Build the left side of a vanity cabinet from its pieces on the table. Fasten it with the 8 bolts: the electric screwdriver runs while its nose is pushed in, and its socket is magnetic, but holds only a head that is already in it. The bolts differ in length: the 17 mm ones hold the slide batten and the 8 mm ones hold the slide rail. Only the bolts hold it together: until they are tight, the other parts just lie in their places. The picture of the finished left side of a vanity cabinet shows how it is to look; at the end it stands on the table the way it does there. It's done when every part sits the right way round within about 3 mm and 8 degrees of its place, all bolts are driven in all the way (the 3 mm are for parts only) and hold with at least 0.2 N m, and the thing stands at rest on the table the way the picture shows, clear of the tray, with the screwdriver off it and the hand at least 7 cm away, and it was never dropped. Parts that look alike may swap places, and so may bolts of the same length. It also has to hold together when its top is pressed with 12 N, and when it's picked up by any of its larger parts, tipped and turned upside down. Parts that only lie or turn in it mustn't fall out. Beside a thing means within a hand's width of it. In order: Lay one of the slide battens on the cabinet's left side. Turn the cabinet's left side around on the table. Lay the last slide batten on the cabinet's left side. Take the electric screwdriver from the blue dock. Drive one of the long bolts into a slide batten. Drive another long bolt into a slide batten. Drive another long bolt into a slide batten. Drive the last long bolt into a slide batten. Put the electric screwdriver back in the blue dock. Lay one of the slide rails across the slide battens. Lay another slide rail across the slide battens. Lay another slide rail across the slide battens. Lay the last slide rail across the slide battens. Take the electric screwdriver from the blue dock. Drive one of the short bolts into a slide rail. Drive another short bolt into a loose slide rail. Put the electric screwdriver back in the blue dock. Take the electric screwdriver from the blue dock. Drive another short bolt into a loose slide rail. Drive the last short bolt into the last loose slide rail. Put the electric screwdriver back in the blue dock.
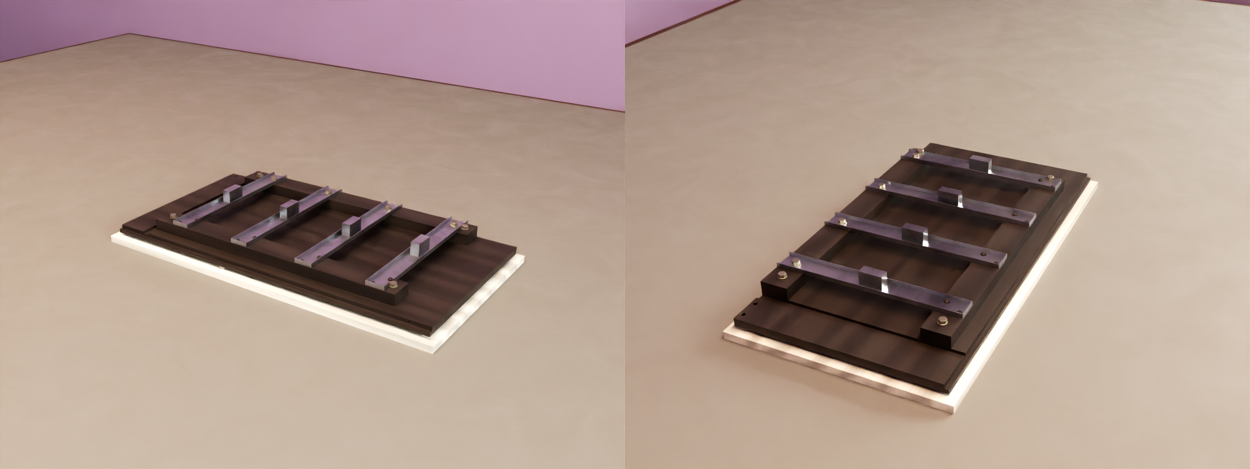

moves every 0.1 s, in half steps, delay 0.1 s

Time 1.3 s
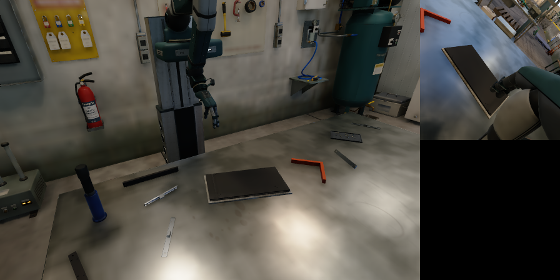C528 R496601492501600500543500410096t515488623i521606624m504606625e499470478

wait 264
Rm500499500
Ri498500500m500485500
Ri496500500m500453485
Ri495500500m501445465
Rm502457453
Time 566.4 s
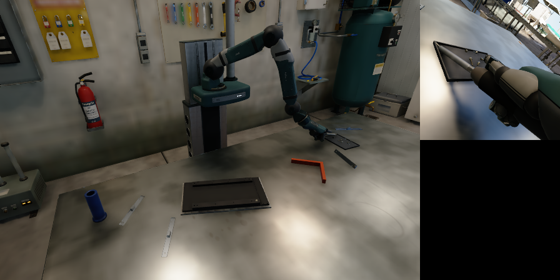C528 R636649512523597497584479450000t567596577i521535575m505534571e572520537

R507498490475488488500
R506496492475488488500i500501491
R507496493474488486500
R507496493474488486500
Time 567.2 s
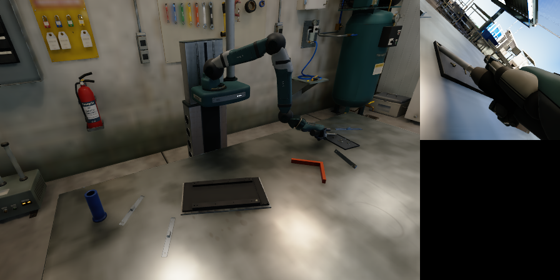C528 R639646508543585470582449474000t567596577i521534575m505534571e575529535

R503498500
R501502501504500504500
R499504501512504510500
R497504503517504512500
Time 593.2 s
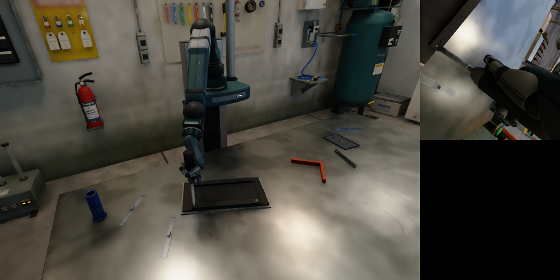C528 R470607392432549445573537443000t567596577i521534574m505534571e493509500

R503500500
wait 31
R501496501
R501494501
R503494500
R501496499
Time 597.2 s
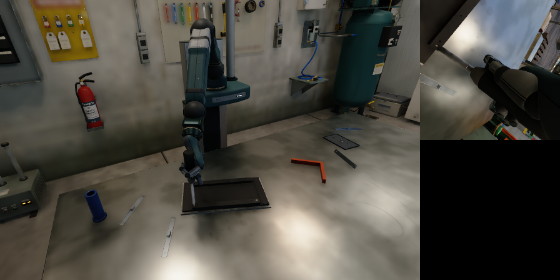C528 R470607392432549445573538443000t567596577i521534574m505534571e493509500

R501502501
R501502501
hold
hold
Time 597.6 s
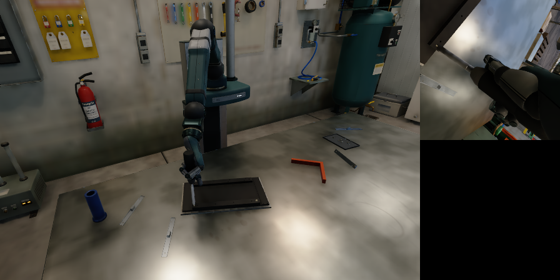C528 R470608392432549445573538443000t567596577i521534574m505534571e493509500

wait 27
R501500499
R501502499
R501502499
R501504499i500501491
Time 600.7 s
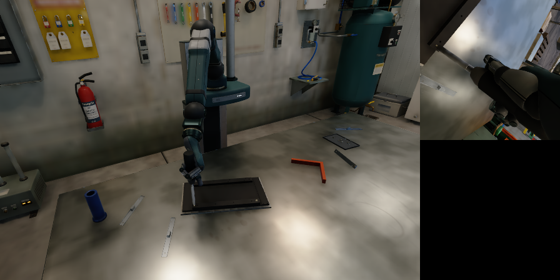C528 R470608392432549445573537443000t567596577i521534574m505534571e493509500

hold
R500506500
hold
R500506500
R500506500
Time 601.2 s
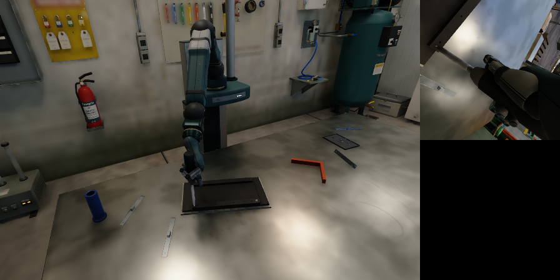C528 R471608391432549445573538443000t567596577i521534574m505534571e493510499

hold
R500506500
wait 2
R499506501
hold
R499508501
hold
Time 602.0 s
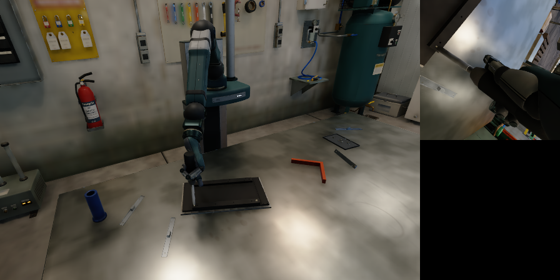C528 R471608391432549445573538443000t567596577i521534574m505534571e493510499

R500508503
hold
R499508501
R497510500
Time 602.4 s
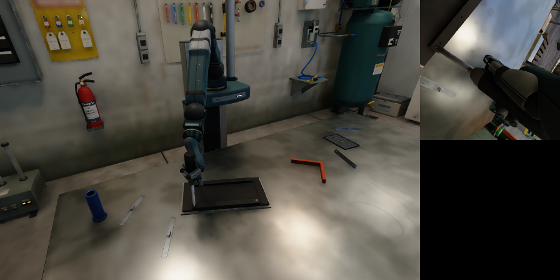C528 R471608391432549445573538443000t567595577i521534574m505534571e493510499

Ri501501491
hold
hold
hold
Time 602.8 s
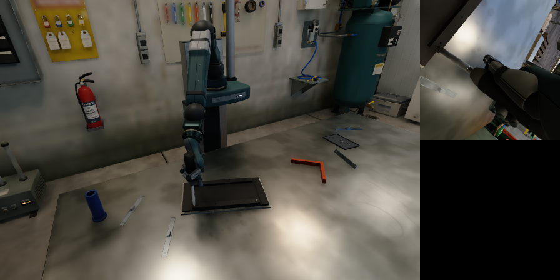C528 R471609391432549445573538443000t567595577i522533574m505534571e493510499

hold
hold
R499508499
hold
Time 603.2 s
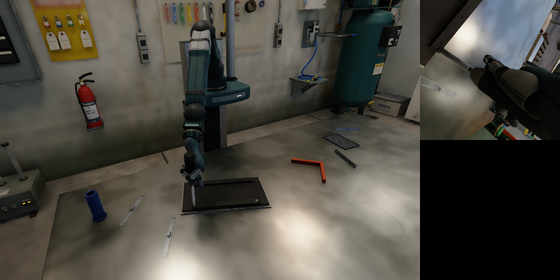C528 R471609391432549445573538443000t567595577i522533574m505534571e493510499

hold
R499508501
hold
R499510501
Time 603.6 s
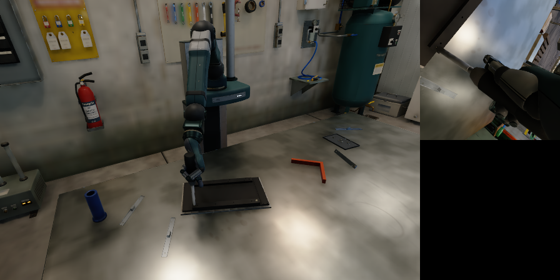C528 R471609391432549445573538443000t567595577i522533574m505534571e493510499

hold
hold
hold
hold
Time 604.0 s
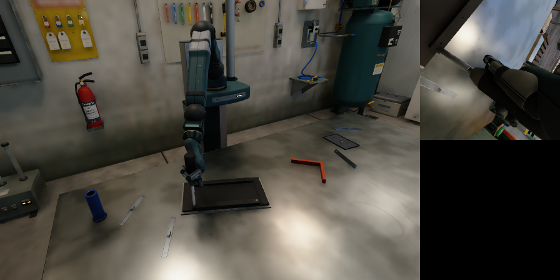C528 R471609391432549445573538443000t567595577i522533574m505534571e493511499

hold
hold
R497508503
hold
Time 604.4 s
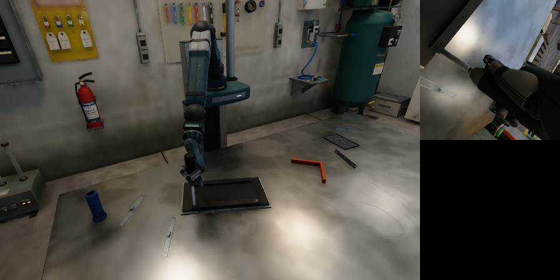C528 R471609391432549445573538443000t567595577i522533574m505534571e493511499

hold
R497508500
hold
R497510500
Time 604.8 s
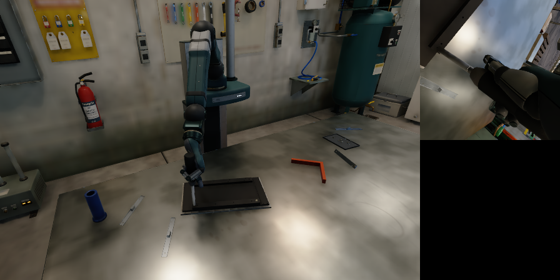C528 R471609391432549445573538443000t567595577i522533574m505534571e493511499

hold
hold
hold
R497508503
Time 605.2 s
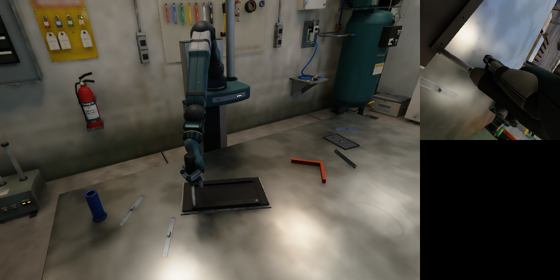C528 R471610391432549445573538443000t567595577i522533574m505534571e493511499

hold
hold
hold
hold
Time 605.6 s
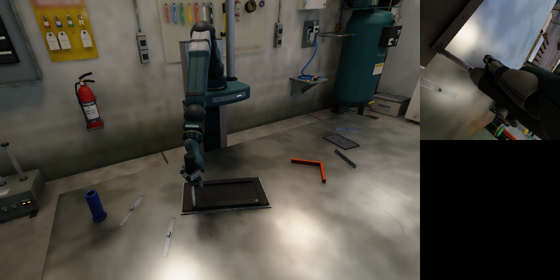C528 R471610391432549445573537443000t567595577i522533574m505534571e493511499

hold
hold
R499508501
R499510501
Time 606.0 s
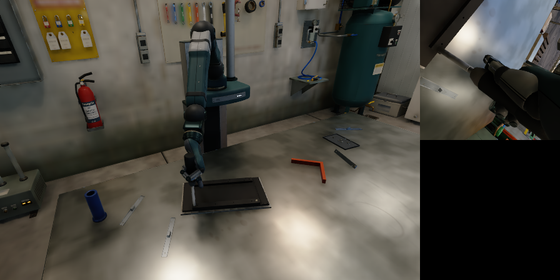C528 R471610391432549445573537443000t567595577i522533574m505534571e493511499

hold
hold
hold
hold
